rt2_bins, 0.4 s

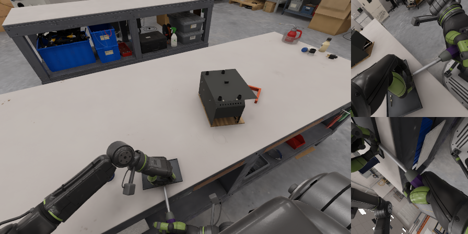R 200 -14 36, 32 86 40, 35 28 -89, 0, tips 35 64 103, 20 39 66, 6 37 67, -9 32 64, -23 34 64. L 328 -105 1, -12 -1 -99, 24 97 -4, 0, tips 18 -40 105, 19 -53 107, 6 -45 63, -10 -43 56, -22 -42 51. Base. Head -26 46. Camera 92 -37 607, 62 -31 -72, -44 -90 0

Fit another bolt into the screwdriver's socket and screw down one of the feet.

0 131 127 128 128 128 128 255 128 128 128 128 128 128 128 128 128 128 129 129 128 128 128 128 128 128 128 128 128 255 128 128 128 128 128 128 128 128 128 128 128 128 128 128 128 128 128 128 128 128
